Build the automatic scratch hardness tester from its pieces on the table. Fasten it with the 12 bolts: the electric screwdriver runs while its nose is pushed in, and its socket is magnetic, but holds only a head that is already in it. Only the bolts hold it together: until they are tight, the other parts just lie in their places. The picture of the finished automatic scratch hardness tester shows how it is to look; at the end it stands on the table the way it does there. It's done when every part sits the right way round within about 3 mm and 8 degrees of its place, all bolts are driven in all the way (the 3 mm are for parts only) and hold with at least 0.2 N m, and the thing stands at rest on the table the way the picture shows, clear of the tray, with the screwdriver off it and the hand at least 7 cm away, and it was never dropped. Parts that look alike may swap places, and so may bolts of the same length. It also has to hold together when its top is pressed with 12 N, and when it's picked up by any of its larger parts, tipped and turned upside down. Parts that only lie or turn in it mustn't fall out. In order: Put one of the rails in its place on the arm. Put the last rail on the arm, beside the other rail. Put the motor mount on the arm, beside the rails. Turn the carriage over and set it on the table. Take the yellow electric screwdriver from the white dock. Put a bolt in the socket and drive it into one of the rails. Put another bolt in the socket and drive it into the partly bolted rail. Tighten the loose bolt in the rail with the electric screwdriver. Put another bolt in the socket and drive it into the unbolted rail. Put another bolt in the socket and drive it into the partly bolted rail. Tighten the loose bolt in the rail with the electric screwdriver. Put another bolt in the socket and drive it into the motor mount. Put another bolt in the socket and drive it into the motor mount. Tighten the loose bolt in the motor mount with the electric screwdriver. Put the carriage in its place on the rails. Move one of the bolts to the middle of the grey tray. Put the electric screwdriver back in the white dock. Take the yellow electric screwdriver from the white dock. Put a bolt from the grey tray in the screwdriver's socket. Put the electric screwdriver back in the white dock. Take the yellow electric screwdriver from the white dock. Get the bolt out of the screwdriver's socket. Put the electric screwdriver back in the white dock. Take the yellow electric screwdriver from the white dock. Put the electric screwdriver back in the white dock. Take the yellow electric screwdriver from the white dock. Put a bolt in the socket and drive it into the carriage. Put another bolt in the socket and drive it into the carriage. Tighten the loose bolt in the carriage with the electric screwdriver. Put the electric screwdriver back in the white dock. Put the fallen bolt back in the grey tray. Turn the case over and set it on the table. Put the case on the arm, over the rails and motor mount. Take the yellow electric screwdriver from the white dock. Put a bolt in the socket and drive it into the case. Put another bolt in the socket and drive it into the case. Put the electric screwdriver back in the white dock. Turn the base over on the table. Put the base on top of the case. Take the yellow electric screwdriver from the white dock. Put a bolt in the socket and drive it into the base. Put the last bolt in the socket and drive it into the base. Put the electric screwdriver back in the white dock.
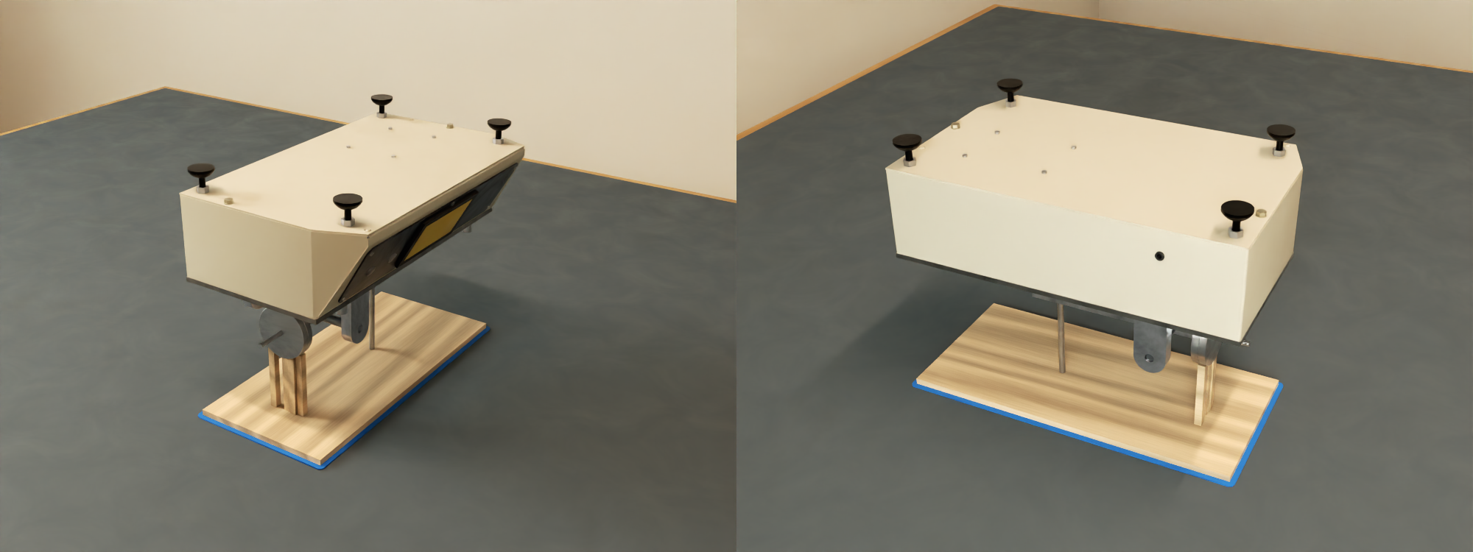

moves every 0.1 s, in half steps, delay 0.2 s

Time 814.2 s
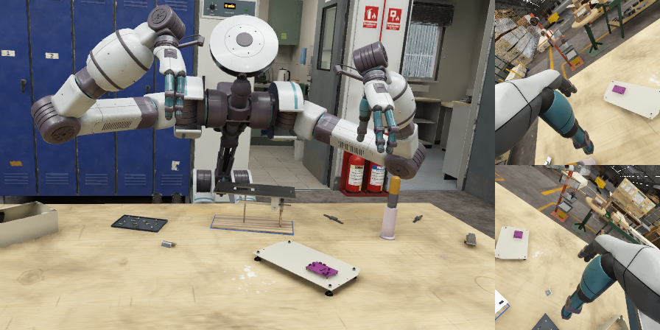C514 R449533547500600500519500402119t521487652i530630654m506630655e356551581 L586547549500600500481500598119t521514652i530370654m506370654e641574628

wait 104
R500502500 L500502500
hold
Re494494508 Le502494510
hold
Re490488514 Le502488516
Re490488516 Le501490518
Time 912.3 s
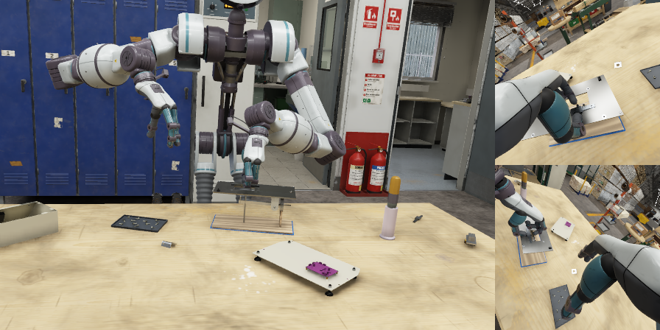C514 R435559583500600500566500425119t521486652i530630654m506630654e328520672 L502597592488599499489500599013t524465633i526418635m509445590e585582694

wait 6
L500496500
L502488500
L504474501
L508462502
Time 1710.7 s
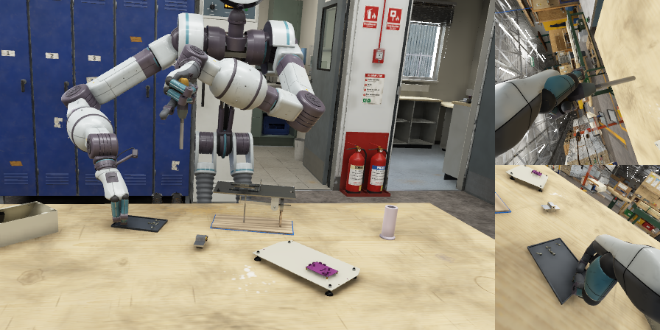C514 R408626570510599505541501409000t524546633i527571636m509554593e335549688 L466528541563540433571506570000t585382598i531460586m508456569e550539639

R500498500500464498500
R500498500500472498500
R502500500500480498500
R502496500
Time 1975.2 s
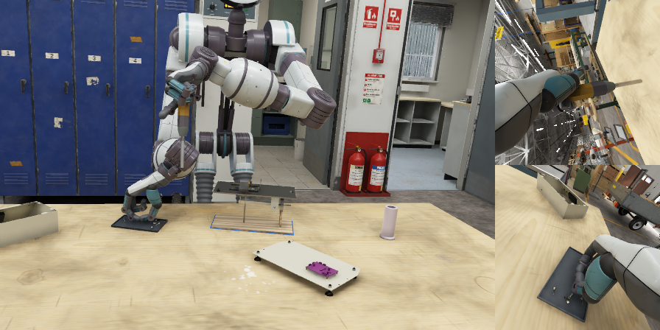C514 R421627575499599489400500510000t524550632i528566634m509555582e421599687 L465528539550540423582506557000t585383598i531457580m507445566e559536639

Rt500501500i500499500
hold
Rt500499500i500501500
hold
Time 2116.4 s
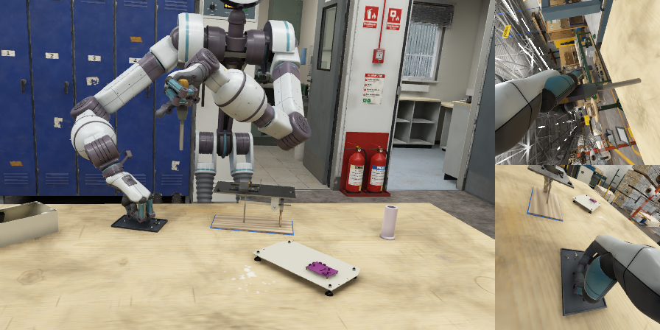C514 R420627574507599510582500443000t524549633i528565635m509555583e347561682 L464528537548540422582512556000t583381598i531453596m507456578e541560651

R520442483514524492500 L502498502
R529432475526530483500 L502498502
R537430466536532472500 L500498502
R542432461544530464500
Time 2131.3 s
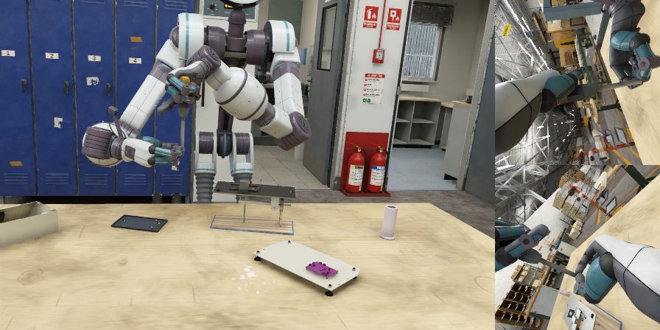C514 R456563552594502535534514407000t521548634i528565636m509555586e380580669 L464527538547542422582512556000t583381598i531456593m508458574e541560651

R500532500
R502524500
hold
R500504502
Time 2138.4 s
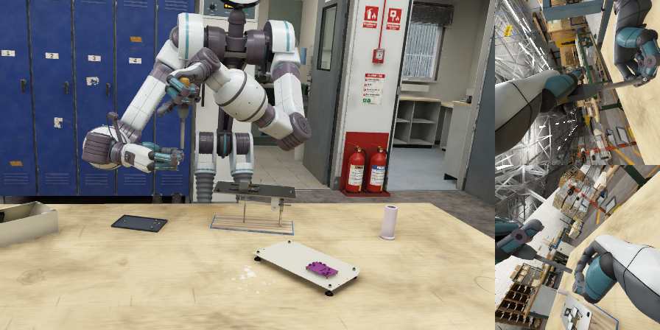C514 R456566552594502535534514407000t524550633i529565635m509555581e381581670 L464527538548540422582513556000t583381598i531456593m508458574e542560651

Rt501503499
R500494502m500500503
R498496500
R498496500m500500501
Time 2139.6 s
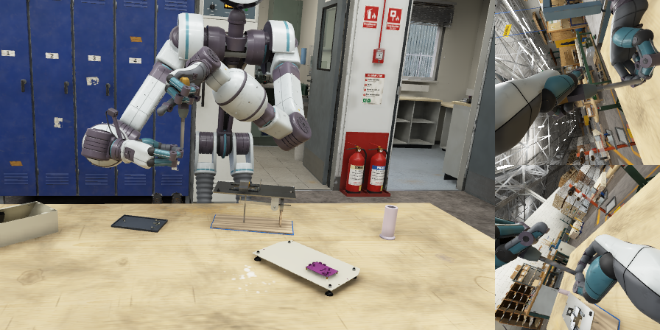C514 R456564553594502535534514407000t523550633i528565635m509555586e380580670 L464527538548541422582512556000t583381597i531456593m508458574e541560651

R501498496 L500500500
R498498498t503503499i500497499
R496496499
hold
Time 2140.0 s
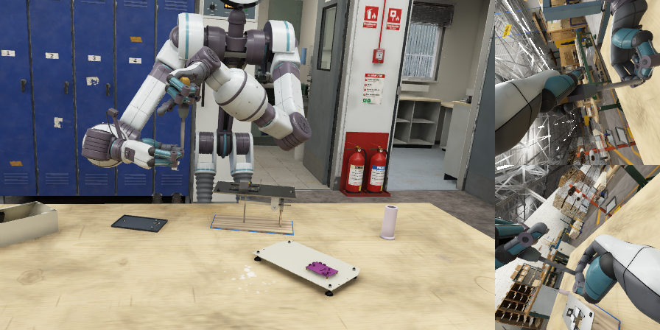C514 R456564552594502535534514407000t523549633i528565635m509555586e380580670 L464527538548541422582512556000t583381597i531456593m508458574e541560651

R499498504
hold
hold
R502496500
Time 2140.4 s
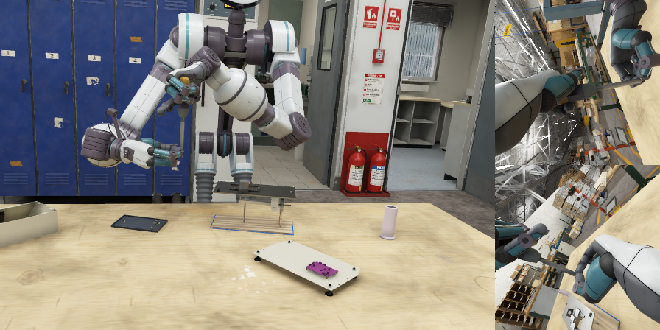C514 R455563552594502535534514407000t523549633i528565636m509555586e380580670 L464527538548541422582513556000t583381597i531457593m508458574e541560651

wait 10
R500496500
hold
R500496502
R500496502
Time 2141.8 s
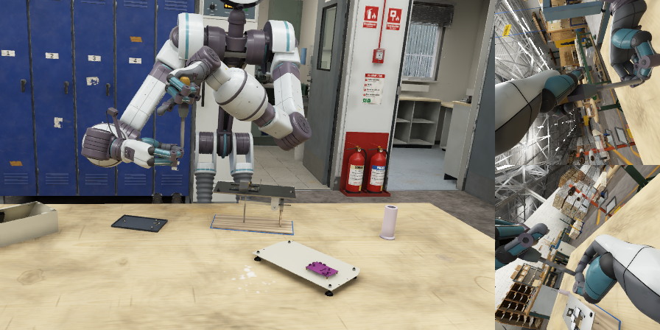C514 R456563553594502535534514407000t523549633i528565636m509555586e380580670 L464527538547541422582512556000t583381597i531457593m508458574e541560651

R500494502
hold
hold
hold
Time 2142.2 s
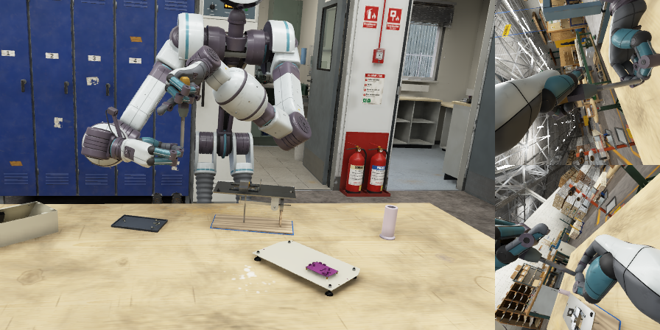C514 R456563553594502535534514407000t523549633i528565636m509555586e380580670 L464527538547541422582512556000t583381597i531457593m508458574e541560651

R500496500
hold
R500494502
hold
Li500498492
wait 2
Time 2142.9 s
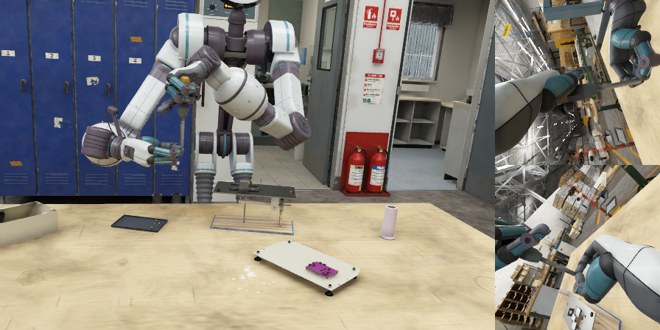C514 R455562553594502535534514407000t523549633i528565636m509555586e380580670 L464527538547542422582512556000t583381597i531457593m508458574e541560651

R500496500
hold
hold
hold
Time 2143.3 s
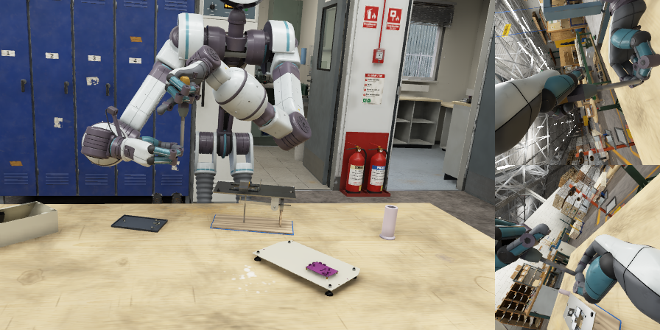C514 R455562553594502535534514407000t523549633i528565636m509555586e380580670 L464527538547542422582512556000t583381597i530457593m508458574e541560651

hold
hold
hold
Re526512501
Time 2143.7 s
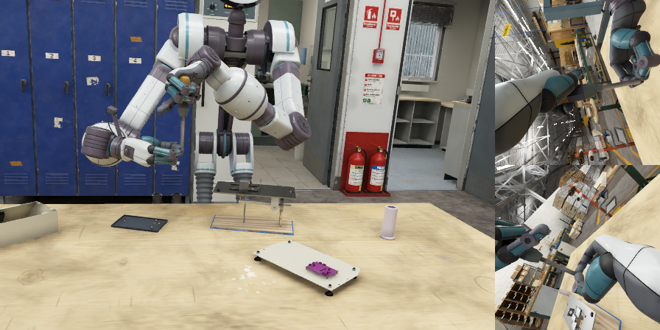C514 R455562553594502535534514407000t524549633i528565636m509555586e380580670 L464527538547542422582512556000t583381597i530457593m508458574e541560651

Li501498492
hold
R500496500
Rt502504498i501496498
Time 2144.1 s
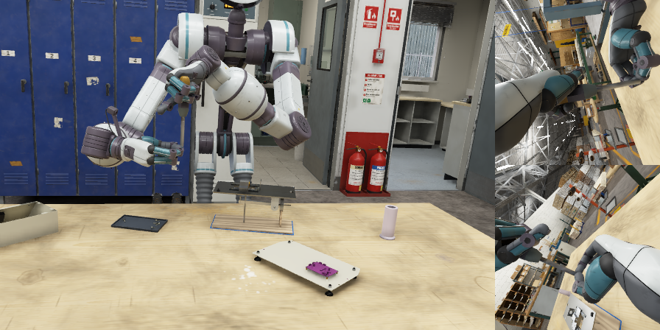C514 R455562553594502534534514407000t524549633i528565636m509555586e383582670 L464527538547542422582512556000t583381597i531457593m508458574e541559651

Ri501496497m500500499
Ri501496498
R502498500t502503498
R502502498m500500499
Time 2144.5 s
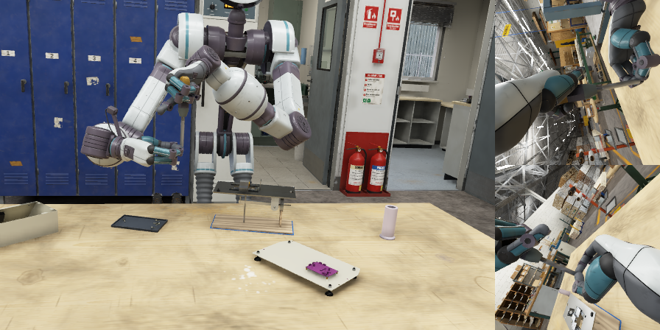C514 R455562553594502535534514407000t524550633i528565636m509555585e383581670 L464527538547542422582512556000t583381597i531457593m508458574e541559651

R502512498m500500498
R502520498m500500497
R500526500t501503499i500497498
R500530500m500500499
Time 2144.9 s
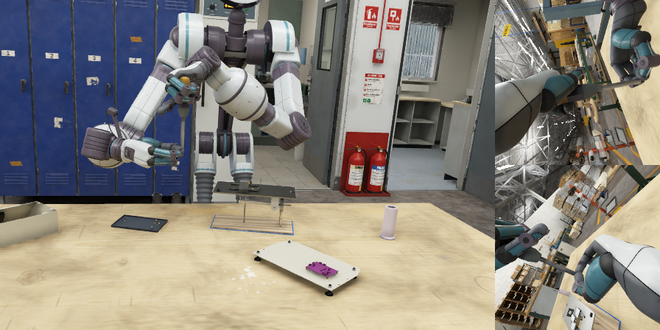C514 R456563552594502535534514407000t525549633i528565636m509555584e384582670 L465527538548541422582512556000t583381597i531457593m508458574e541560651

R500524500t499502499i500499499m500500502
R500516500m500500503
Rm500500504
hold
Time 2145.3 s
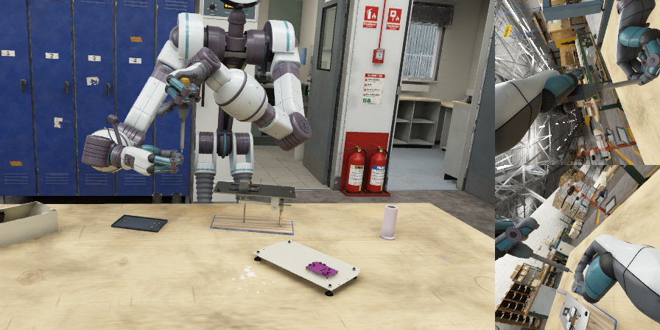C514 R456569552594502535534514407000t525550633i528564635m509555583e385583670 L465527538548540422582512556000t583381597i531457593m508458574e542560651

Ri500499500
hold
hold
hold
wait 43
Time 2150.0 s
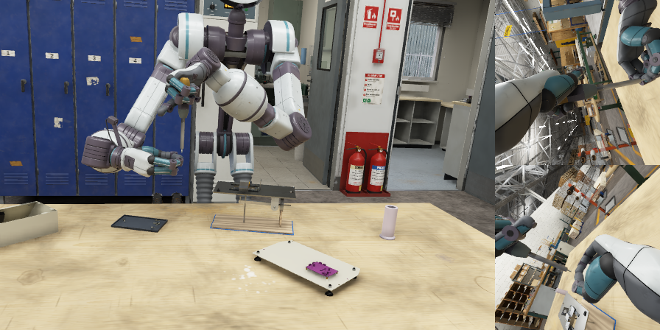C514 R456569552594502535534514407000t525550633i528564635m509555586e385583670 L465527538548540422582513556000t583381597i531457593m508458574e542560651

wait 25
R500502500500500502500 L502500502
R495510503496496509500t500500499i500502500m500500502 L510502510502502500500
R487520506492492519500t499497500i499505501m500500503 L523506519502504500500
R476534510486488532500t499496500i499506500m500501504 L539514532502508500500
R469546512479484545500i499505500m500500503 L553522543502512502500e575524533
R466554516474480550500t500498500m500500503 L561526553500514502500
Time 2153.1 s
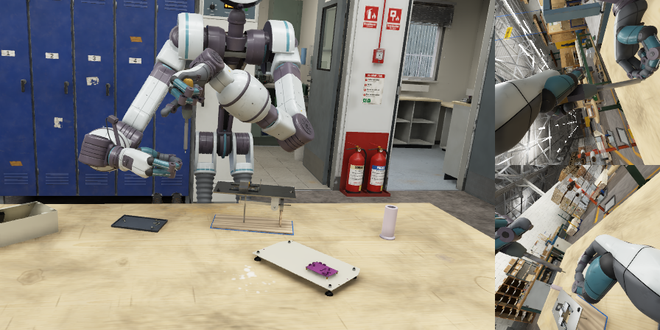C514 R454573553592512538536514408000t524548633i528567635m509554588e383581669 L467528541546540421583512555000t583381597i531457593m508458574e544561652

R466556516471478554500 L566526558500514500500
R468558518469478553500m500500502 L568532560502514500500
R468558518465478552500 L568530558502514500500
R467562522464478550500 L568530558502514500500
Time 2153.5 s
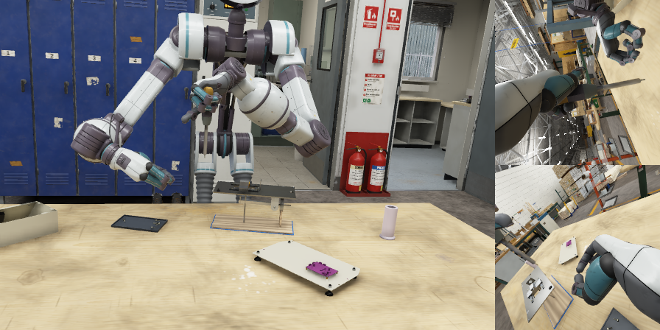C514 R446586557574551544545511411000t524546633i527571635m509555592e373574666 L480534552538540416588513546000t583381597i531457593m508458574e562567662

R467562524462478548500 L568528558502516500500
R468562526460478547500 L568526558502516500500
R469562525461480545500 L567526556502514500500
R469560523461480541500 L561526553502512500500
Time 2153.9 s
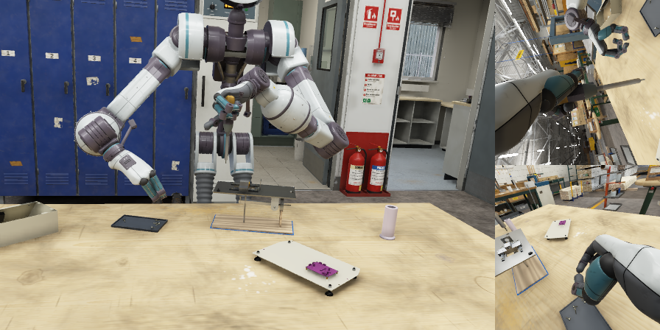C514 R438601561543583535555506417000t524546633i527571635m509555593e365569669 L493540564528540413593512535000t583381597i531457593m508458574e583570675

R474556519465482534500 L552524545502512500500
R481540515473486525500 L539520532502508500500e563480545
R488524510483492515500 L523512519502506500500
R493510505491496506500 L511506508
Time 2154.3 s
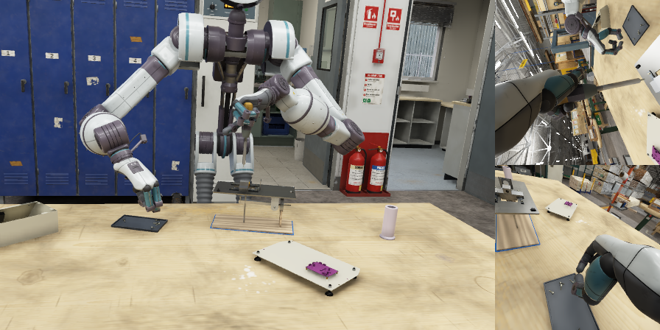C514 R430614564514598514565501424000t524546633i527571635m509555593e357568676 L505546575520540411596512527000t583381597i531457593m508458574e601568690

hold
hold
hold
hold
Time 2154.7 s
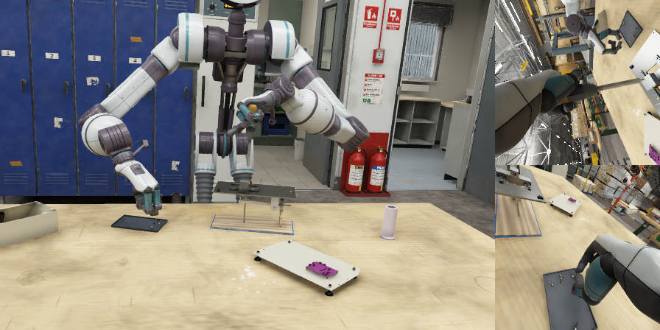C514 R429616565509599508567500426000t524546633i527571635m509555593e355568679 L507547576518540410596512525000t583381597i531457593m508458574e607566694

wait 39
L500504500
L500510500
L500522500
L500532500
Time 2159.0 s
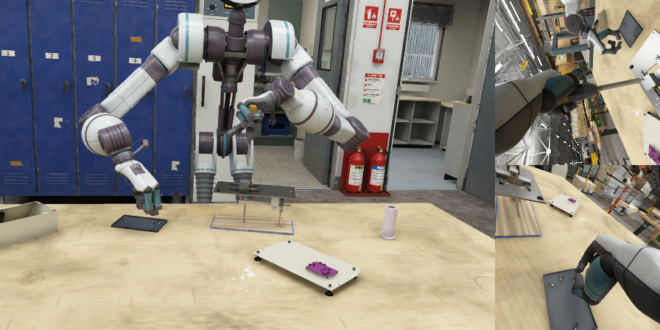C514 R429616565510599508567500426000t524546633i527571635m509555593e355568679 L507547576518540410596512525000t583381597i531457593m508458574e607566694

L500532500
L502522500
L502512500
hold
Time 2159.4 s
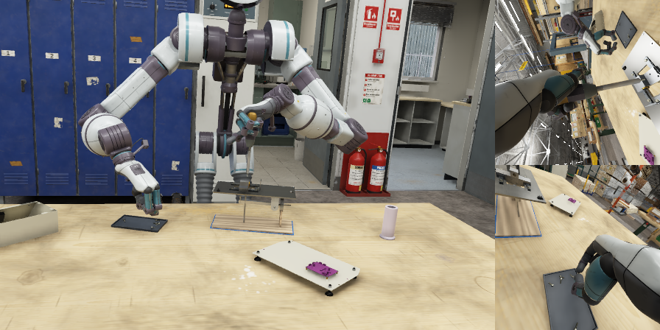C514 R429616565510599508567500426000t524546633i527571635m509555593e355568679 L507554576518540410596512525000t583381597i531457593m508458574e606568696

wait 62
L500500500
L500504500
L498508500500500502500
L498510502
